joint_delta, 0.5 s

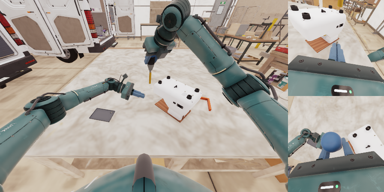R joints 85 17 -51 90 58 -97 34, 573 -31 377, 56 27 -79, 43 -90 0, 36. L joints 73 22 -86 51 -25 67 -100, 567 8 163, -15 -94 -31, -98 17 -6, 2. Torso joints 364. Base. Head 0 40. Camera 115 0 541, 77 0 -64, 0 -100 0

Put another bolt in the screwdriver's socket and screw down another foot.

R485506496515492506507490 L482500554548554441545498 B500500500
